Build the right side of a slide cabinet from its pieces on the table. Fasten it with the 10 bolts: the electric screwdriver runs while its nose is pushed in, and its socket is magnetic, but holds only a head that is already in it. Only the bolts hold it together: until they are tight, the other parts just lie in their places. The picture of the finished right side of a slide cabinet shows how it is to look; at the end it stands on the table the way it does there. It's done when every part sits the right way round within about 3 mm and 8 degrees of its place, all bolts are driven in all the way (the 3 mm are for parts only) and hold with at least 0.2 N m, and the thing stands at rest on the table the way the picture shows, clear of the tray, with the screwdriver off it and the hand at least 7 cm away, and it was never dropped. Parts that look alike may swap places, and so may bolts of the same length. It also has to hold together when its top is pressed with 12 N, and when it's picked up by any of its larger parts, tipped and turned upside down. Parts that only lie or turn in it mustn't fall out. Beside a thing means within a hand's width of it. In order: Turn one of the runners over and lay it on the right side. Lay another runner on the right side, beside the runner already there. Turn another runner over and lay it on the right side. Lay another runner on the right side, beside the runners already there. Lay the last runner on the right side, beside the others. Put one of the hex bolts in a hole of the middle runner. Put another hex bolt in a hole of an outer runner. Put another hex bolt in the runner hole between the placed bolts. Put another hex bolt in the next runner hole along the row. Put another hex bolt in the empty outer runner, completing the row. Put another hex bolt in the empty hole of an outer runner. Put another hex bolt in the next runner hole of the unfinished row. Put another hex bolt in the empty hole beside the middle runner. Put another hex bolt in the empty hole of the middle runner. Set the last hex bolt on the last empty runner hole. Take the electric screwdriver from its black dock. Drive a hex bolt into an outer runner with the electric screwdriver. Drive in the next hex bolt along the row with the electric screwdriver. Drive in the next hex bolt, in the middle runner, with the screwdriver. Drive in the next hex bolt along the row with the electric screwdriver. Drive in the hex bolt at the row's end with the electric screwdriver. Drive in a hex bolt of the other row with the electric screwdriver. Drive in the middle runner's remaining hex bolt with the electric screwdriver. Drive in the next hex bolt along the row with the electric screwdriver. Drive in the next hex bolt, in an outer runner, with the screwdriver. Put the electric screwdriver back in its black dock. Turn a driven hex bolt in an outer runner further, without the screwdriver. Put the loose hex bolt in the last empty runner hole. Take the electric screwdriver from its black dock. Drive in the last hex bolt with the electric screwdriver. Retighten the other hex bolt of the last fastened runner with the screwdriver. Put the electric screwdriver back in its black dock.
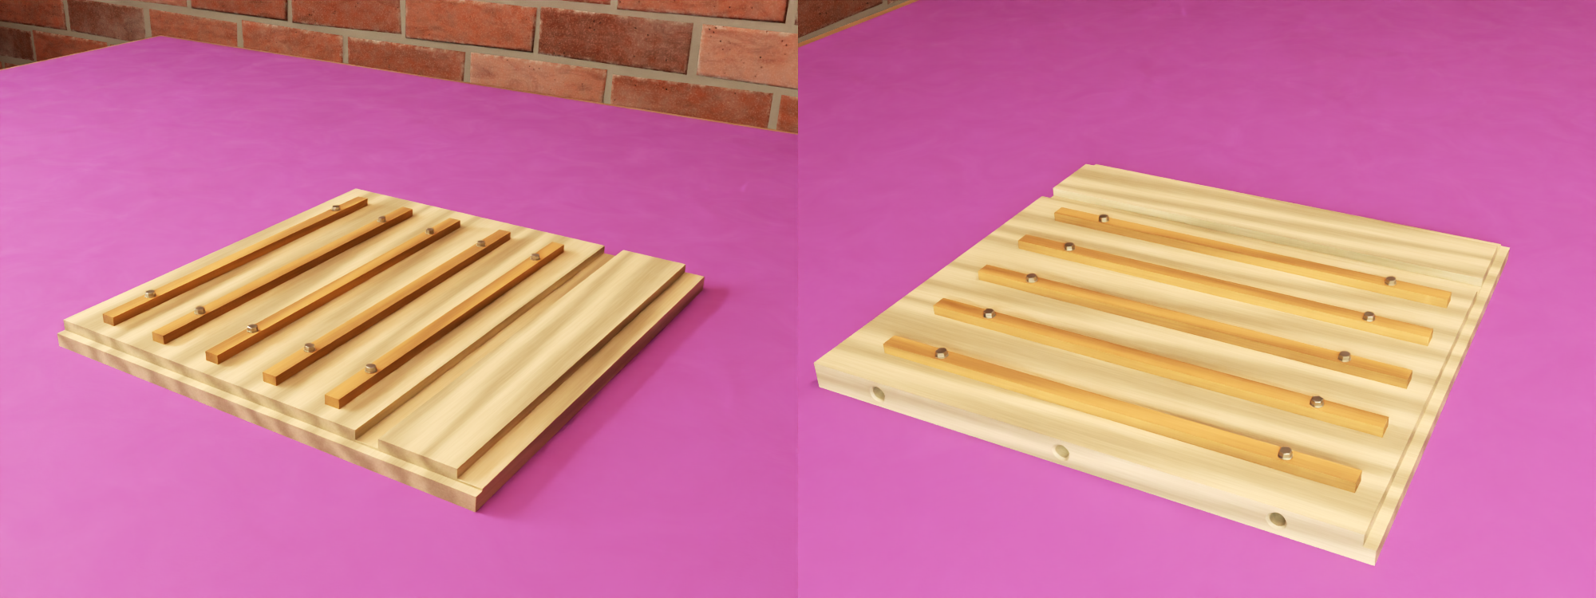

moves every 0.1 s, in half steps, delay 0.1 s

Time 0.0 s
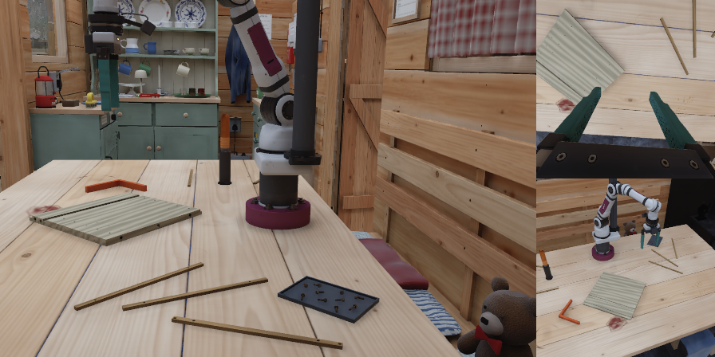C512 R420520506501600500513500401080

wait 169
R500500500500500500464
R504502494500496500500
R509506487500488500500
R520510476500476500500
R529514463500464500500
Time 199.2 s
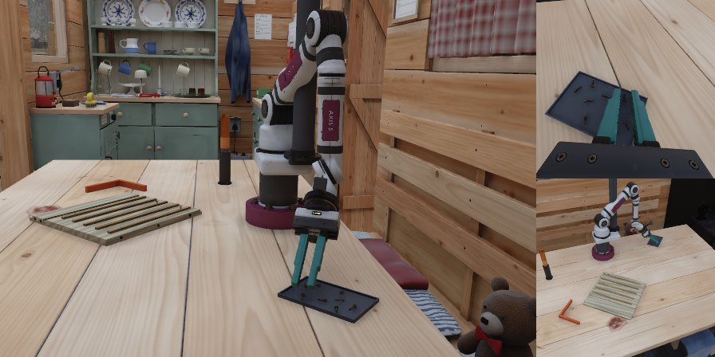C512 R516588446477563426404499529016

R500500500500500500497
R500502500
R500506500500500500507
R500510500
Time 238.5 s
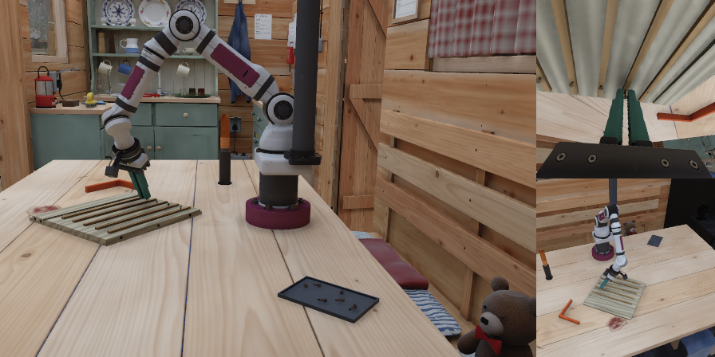C512 R417586579513587548408492538006

R500502500
hold
R500502500
hold
R500504500
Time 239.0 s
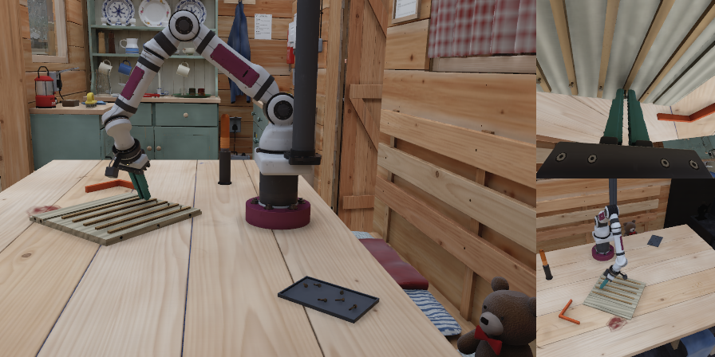C512 R417587579513587548408492538006

R500504500
R500506500
hold
hold
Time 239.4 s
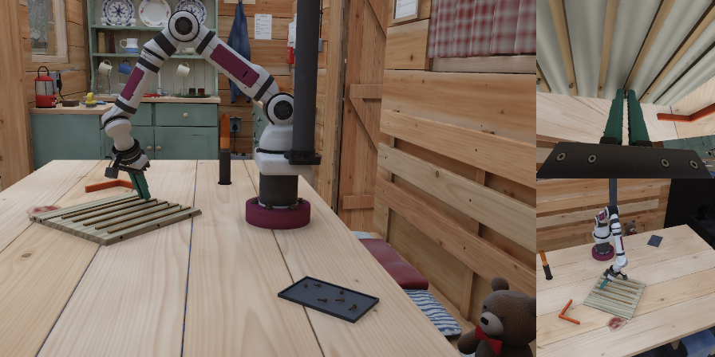C512 R417587579513586549408492538006

hold
hold
hold
hold
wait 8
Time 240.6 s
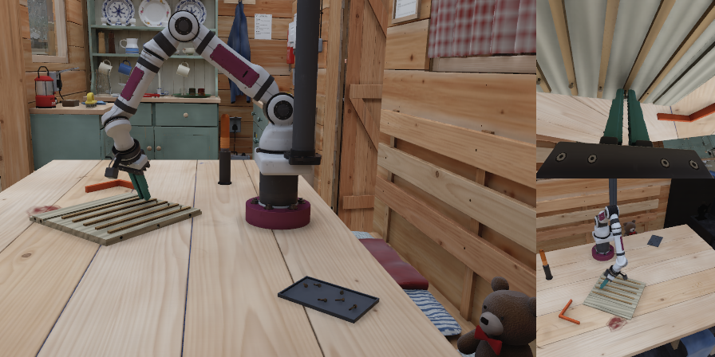C512 R417587579513587549408492538006

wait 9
R500500500
R498496501500500500500
R499496503
hold
hold
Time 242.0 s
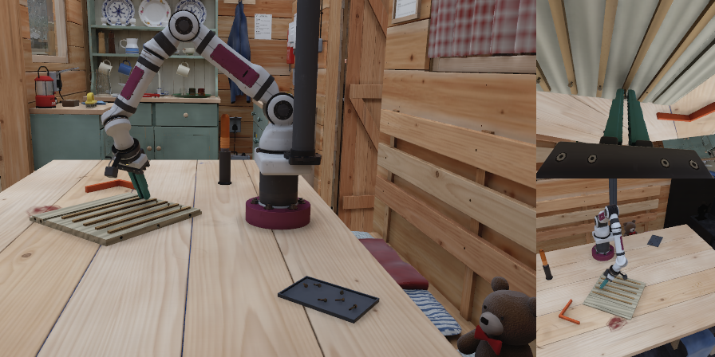C512 R417587580513587548408492538006

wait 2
R500502500
hold
R499502503
R498502501
R500504500
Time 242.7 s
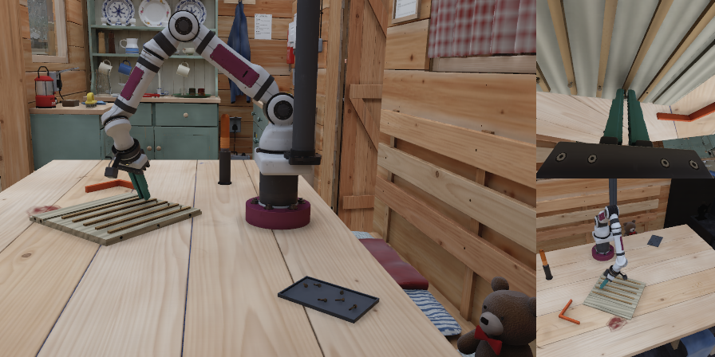C512 R417587580513587549408492538006

R500506500
R500506500
hold
hold
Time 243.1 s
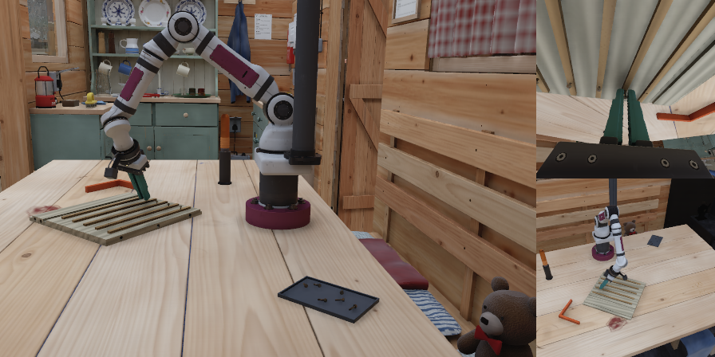C512 R417587580513586549408492538006

hold
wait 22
R501504502
R501498502500500500500
R500496500
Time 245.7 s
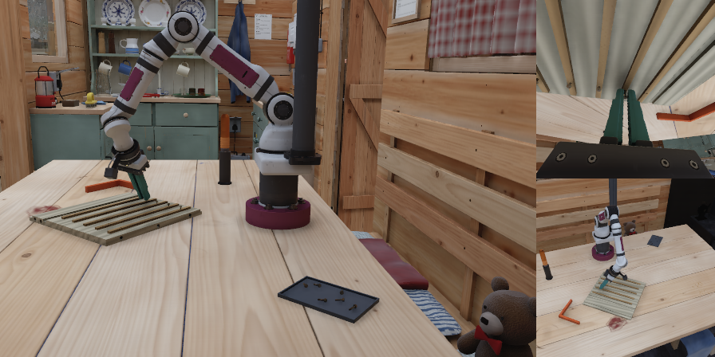C512 R417587580513586549408492538006

hold
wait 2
R502500499
R502502499
hold
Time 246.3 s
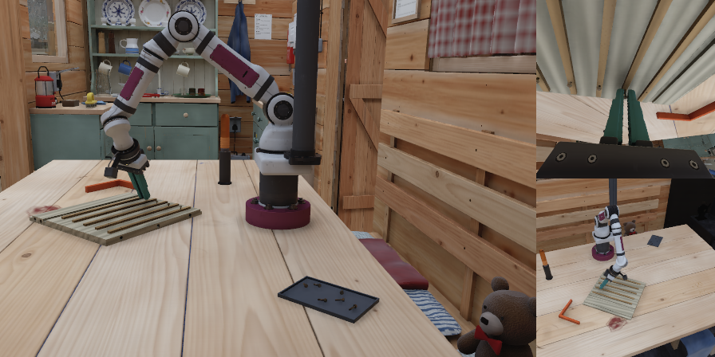C512 R417587580513586549408492538006

R500502500
R500502500
R500504500
R500504500
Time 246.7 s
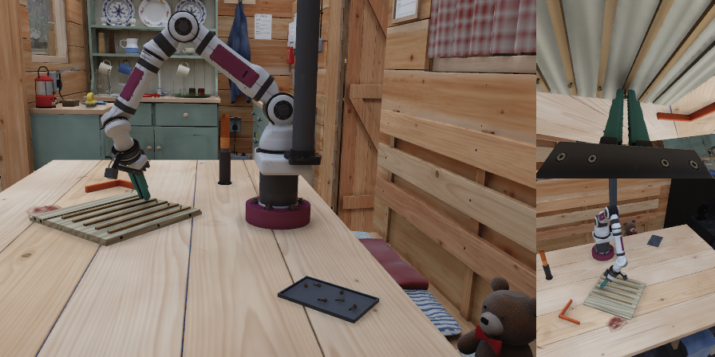C512 R417587580513586549408492538006

R500506500
hold
hold
hold
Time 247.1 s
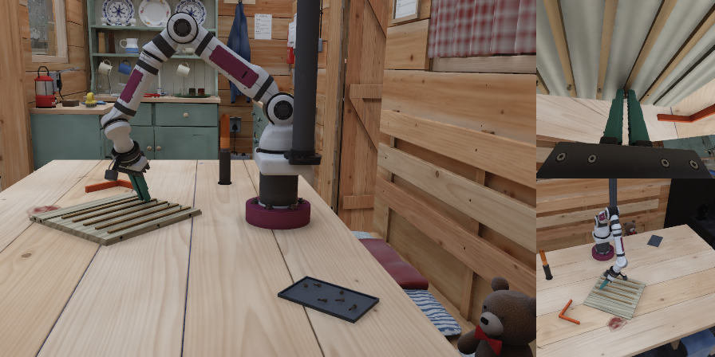C512 R417588580513586549408492538006

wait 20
R500500500500500500514
R500500500500500500507
hold
hold
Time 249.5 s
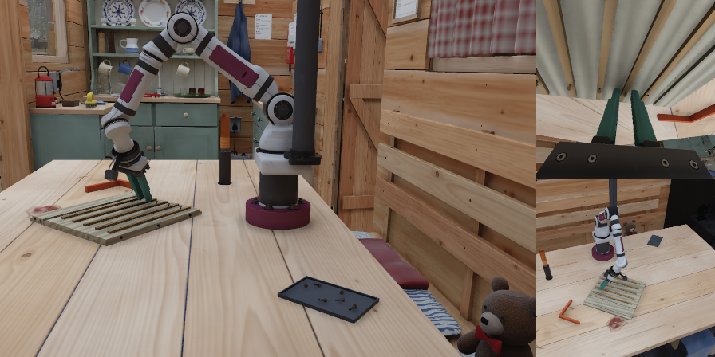C512 R417588580513586549408492538016

hold
R500494500
R498488496499498498503
R496484486500490496500
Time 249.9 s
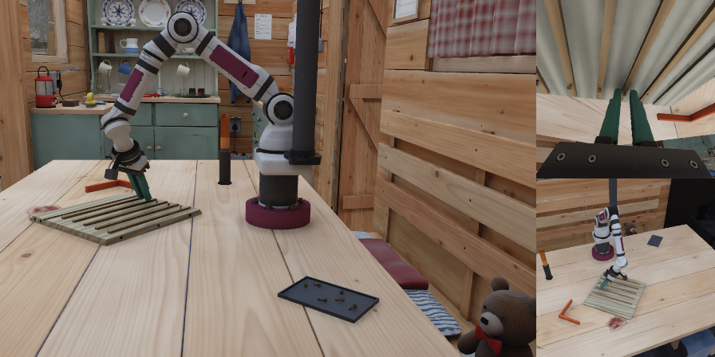C512 R417587580513586549408492538013

R492482473499480492500
R487482453499468487500
R486484436499458483500
R486488425497450479500
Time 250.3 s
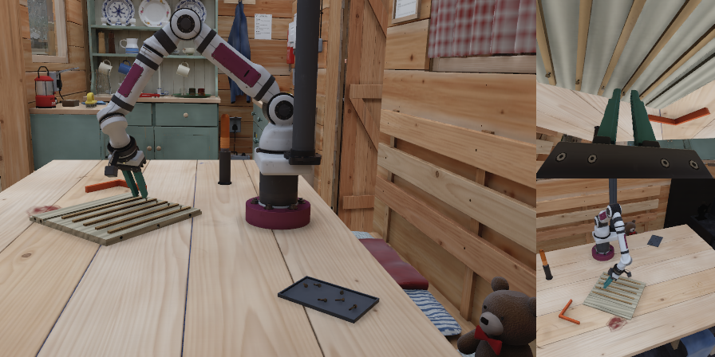C512 R415584572510586551402499521016

R487492423498446477500
R489492417498444477500
R491492414500442476500
R495492412500442476500
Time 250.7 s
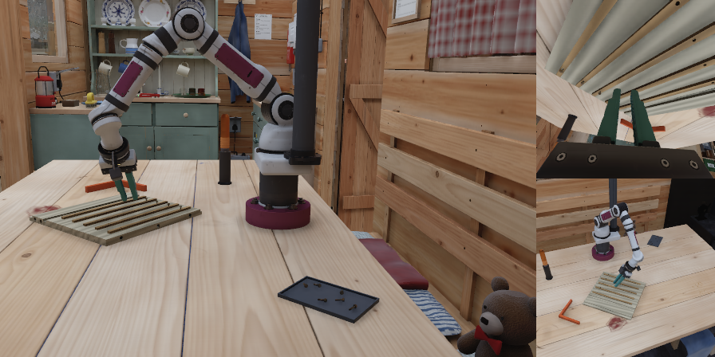C512 R413581556504585553403515483016

R501492411500444476500
R506492412502444475500
R509494413503444477500
R511496414503444477500
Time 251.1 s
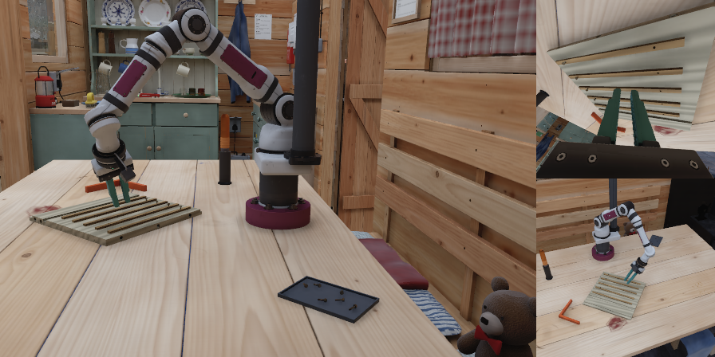C512 R413579538496584555422531446016

R515498412504444476500
R520500409506444475500
R525500410506444475500
R529498410507442477500
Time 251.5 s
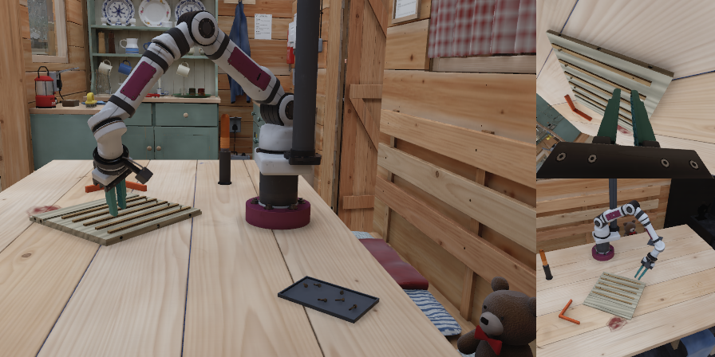C512 R417579520488583555455545423016

R534498410507442477500
R538498415509444476500
R541498416512444477500
R544500418512444477500
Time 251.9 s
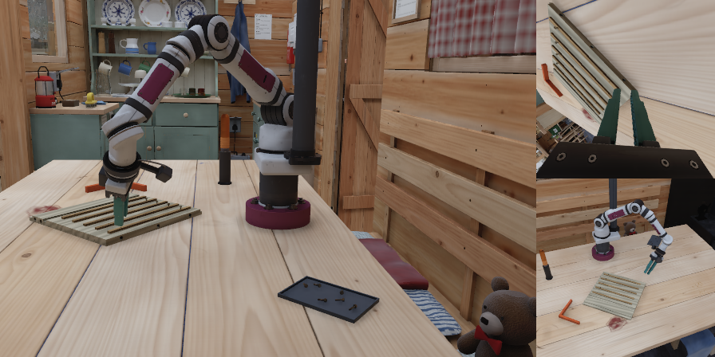C512 R425578499478581554502556417016

R549500420512444477500
R554500425512444477500
R557500428514444478500
R561500431515444480500
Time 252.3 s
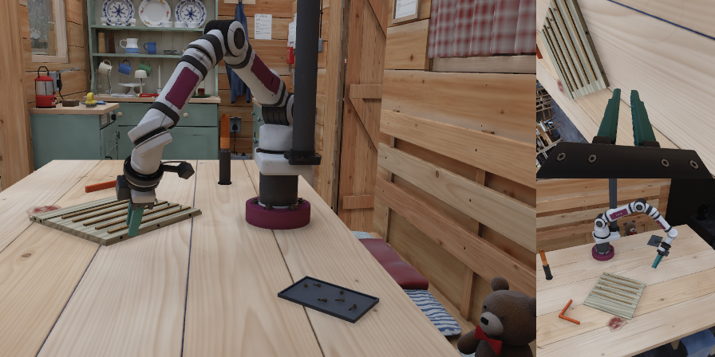C512 R434577486471580552538559429016

R565500431515444480500
R571502435517444479500
R576502435517444479500
R579504438518446481500
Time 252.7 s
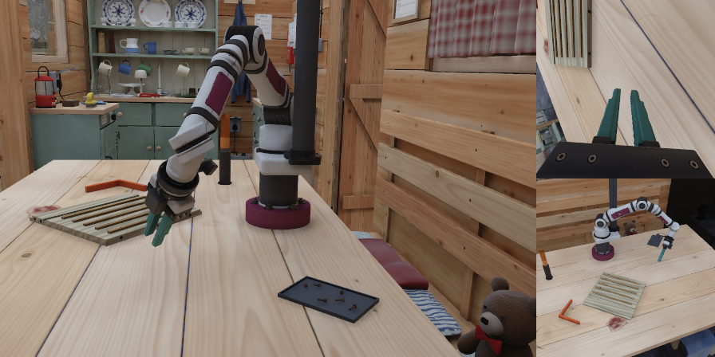C512 R448577472462579548569559458016

R581508441519444483500
R584508444520444482500
R588508447521444484500
R589508453521446484500
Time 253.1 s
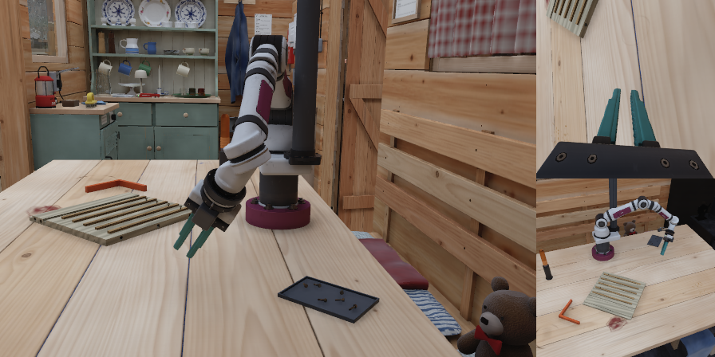C512 R465578460454578542585552498016

R589510459521444484500
R591510463524444485500
R593510464525444487500
R596512469525446487500
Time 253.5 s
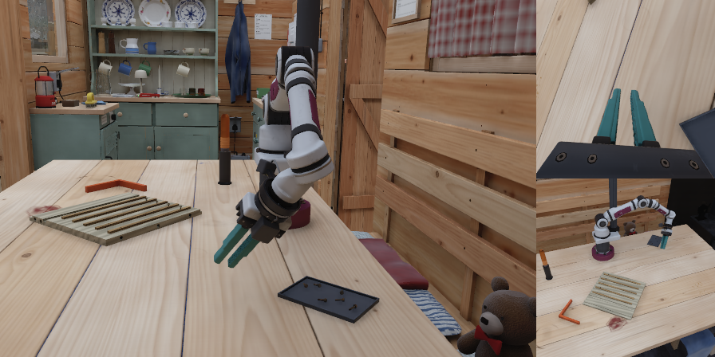C512 R484580451446576535583540540016

R597510478524446489500
R599510481524446489500
R603510484526446490500
R606508487526446490500
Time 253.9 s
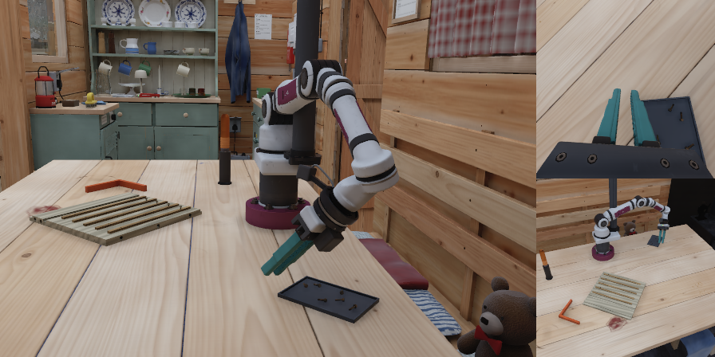C512 R504582446440575526563524574016

R606508491525448493500
R598514497523452494500
R581518500522458495500
R559522499515470495500
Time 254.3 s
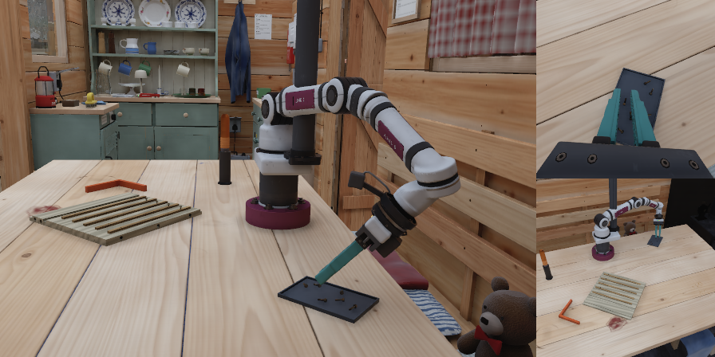C512 R525584445435574517532506594016

R539522498510480498500
R521520497
R507514497502496499500
R501508497
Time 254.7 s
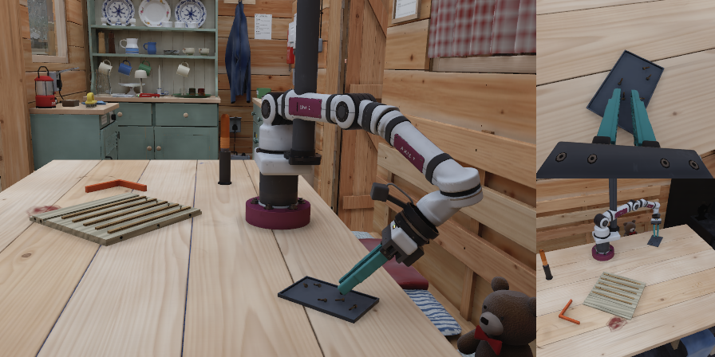C512 R532588445434574514521500598016

hold
hold
R500500500
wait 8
R500502500500500500497
R500504500500500500507
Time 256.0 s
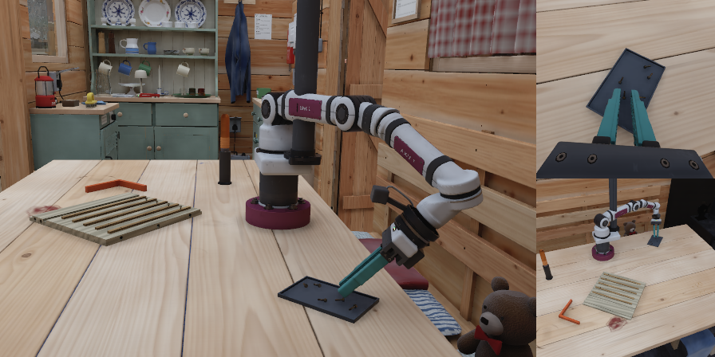C512 R532588444434574514520499598016

R497506499
R497512499500500500514
R497514499
R499514498500500500486
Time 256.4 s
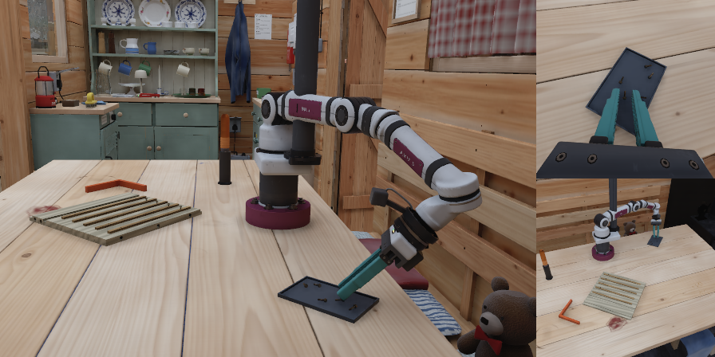C512 R532590444434574514520499598027

R499510498
R499508498
hold
hold
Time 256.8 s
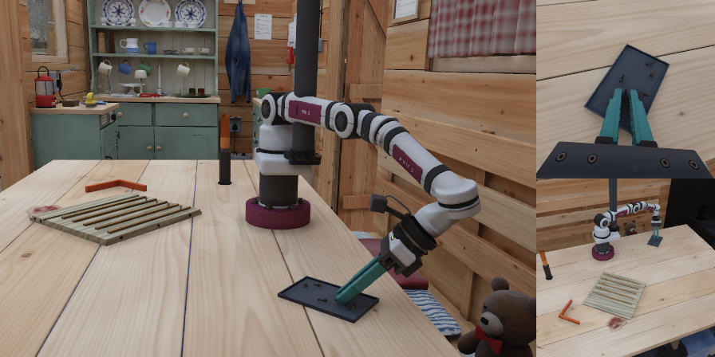C512 R531592444434574514520499598012

hold
R500504500500500500488
hold
hold
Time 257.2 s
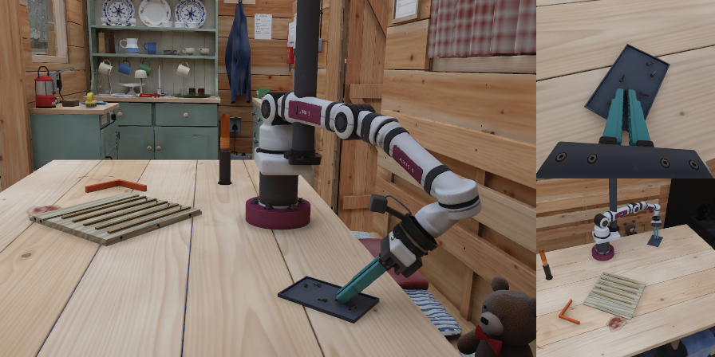C512 R531592444434574514520499598006

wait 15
R500502500
R500498500
R496494500497504499500
R483486501494510501500
R468482502490520502500
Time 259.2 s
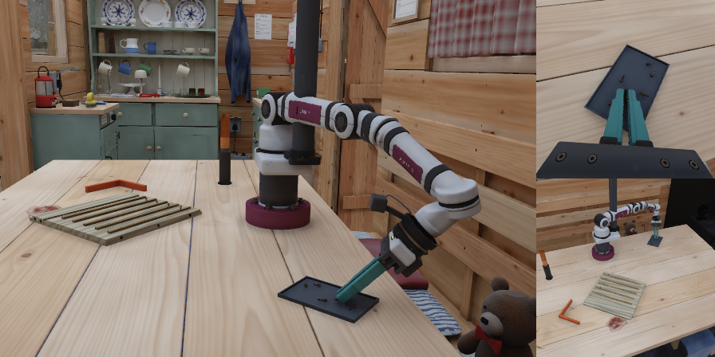C512 R531591444434574514521500598006

R447482504484532503500
R431484507480542505500
R417486511477548508500
R413486516476554509500
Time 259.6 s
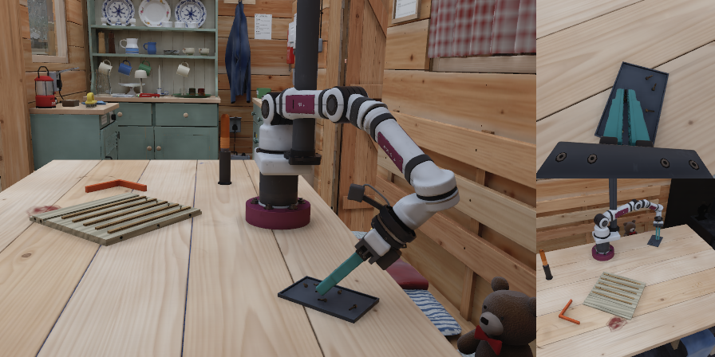C512 R521588445436574520541511591006

R410486519476554511500
R411488521476554511500
R412490525477556513500
R412490529478556514500
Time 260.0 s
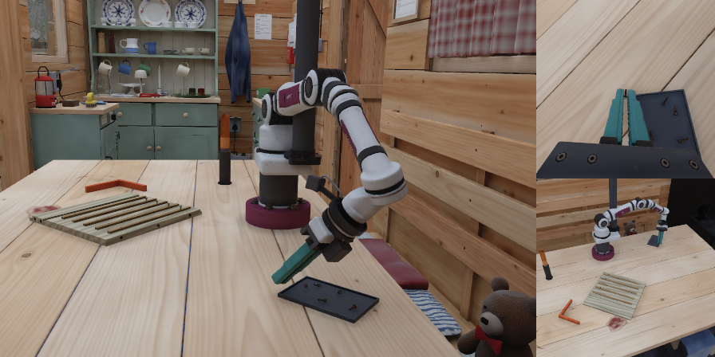C512 R503586448441575530570528566006

R413490531480554514500
R413490535481556515500
R414490539481556515500
R416490543481556517500
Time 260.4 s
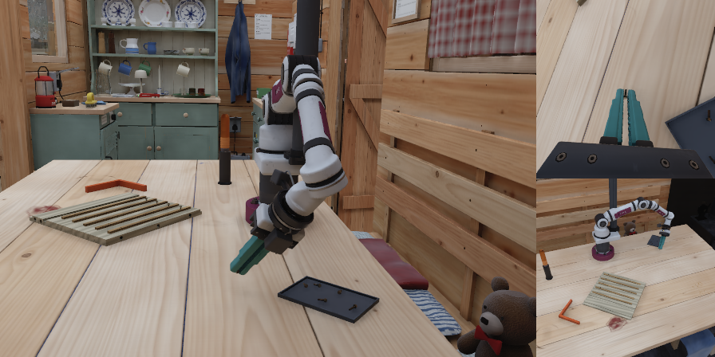C512 R485584455449575541586543528006

R415490545482556519500
R417490549484556518500
R420492552486554517500
R423490553487554519500
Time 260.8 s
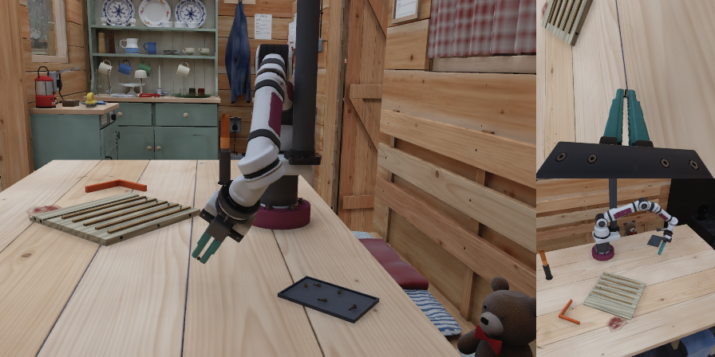C512 R468582464458576550583555486006

R426490556488556521500
R431490560488556521500
R431492560488556521500
R432492562490556522500
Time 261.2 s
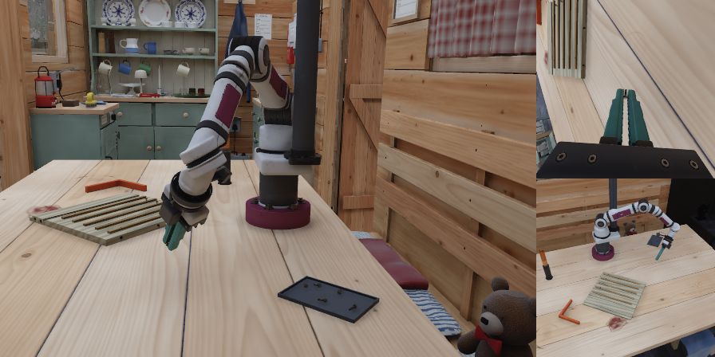C512 R452580476469576557562561451006

R433494566492556521500
R437496568493556523500
R439496569493556523500
R443496572495556522500
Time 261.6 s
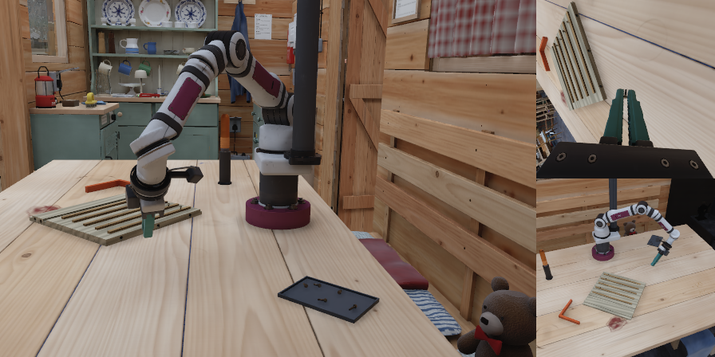C512 R439579489482577561528564428006

R446494575497556523500
R447494577497556523500
R448496579497556523500
R452498579500554524500
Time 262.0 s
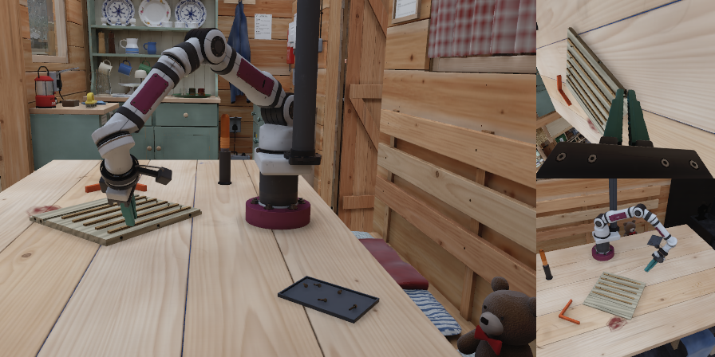C512 R428578505495577563486562423006

R456498582502556523500
R460498582502556523500
R463500583504556523500
R465500582504554523500
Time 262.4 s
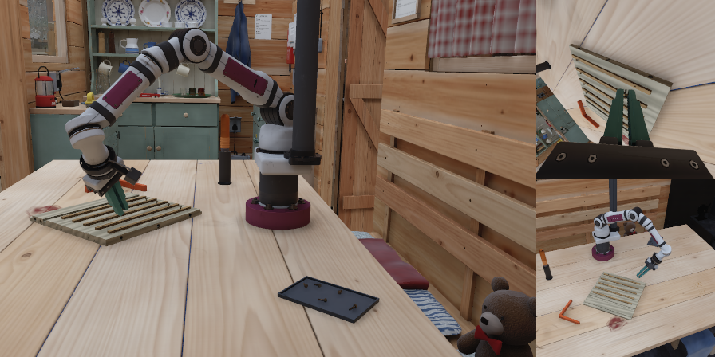C512 R418578521508578562447556436006

R470502584506554523500
R476502583506554523500
R478502582508556523500
R478502582508556523500
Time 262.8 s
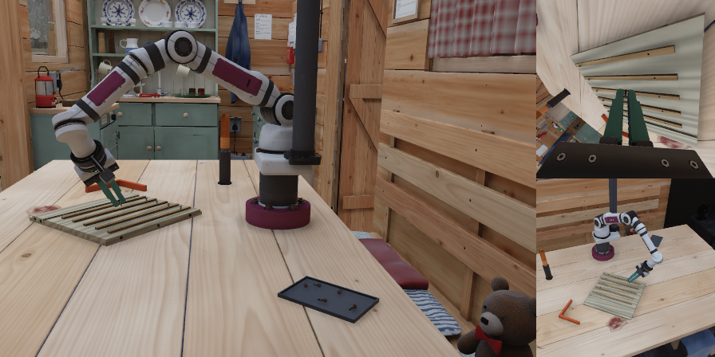C512 R412578538520578559419547465006

R483502583510554522500
R487502583510554522500
R490502584512554521500
R494504584514554520500
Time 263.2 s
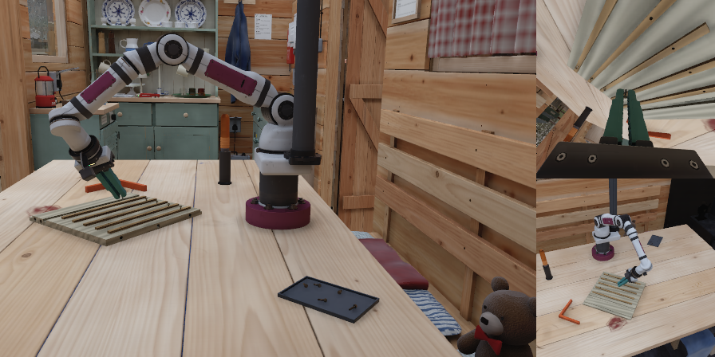C512 R409579555531579553406534504006

R498504582515554519500
R499506580515554519500
R501508579515554519500
R503510573515550518500
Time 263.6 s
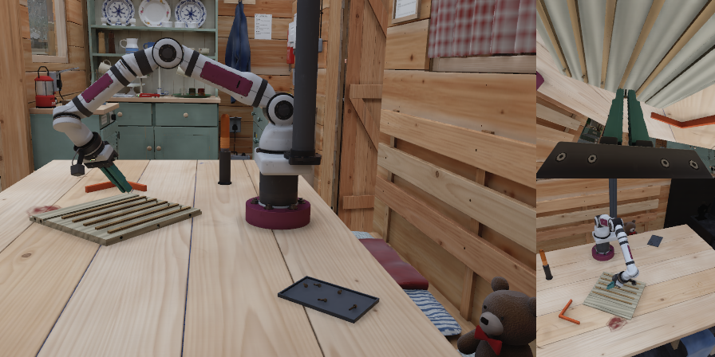C512 R408580572540579546412518544006

R502516558513540514500
R501520541511530510500
R502522523507518506500
R501520511503508503500
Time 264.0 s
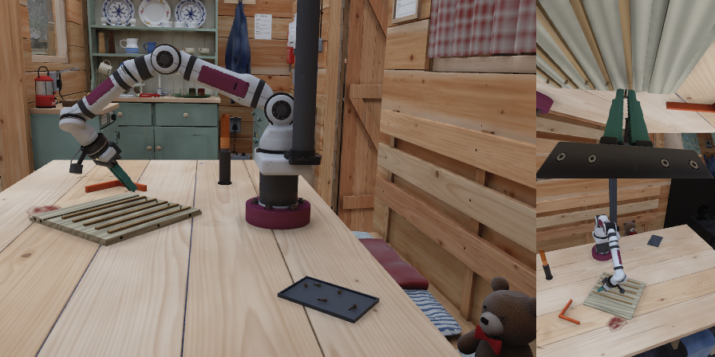C512 R408583585546579540430504571006

R499514503501502502500
R497508499
hold
hold
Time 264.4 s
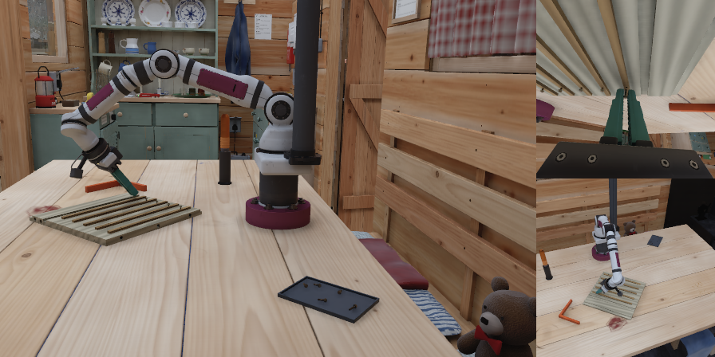C512 R408586586546579540431503573006

R500500500
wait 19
R501502502
hold
hold
hold
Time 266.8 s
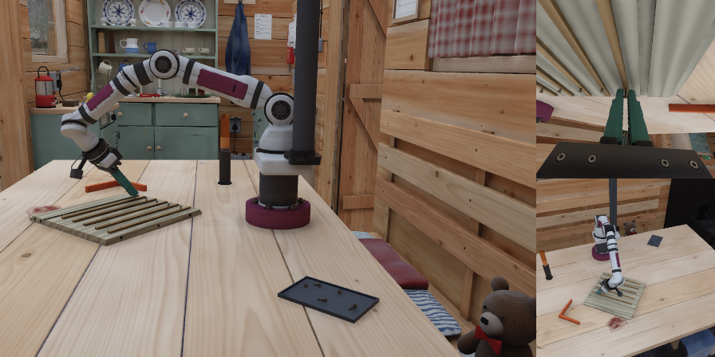C512 R408586586546580540431503573006

R500502500
hold
R500502500
R500502500
hold
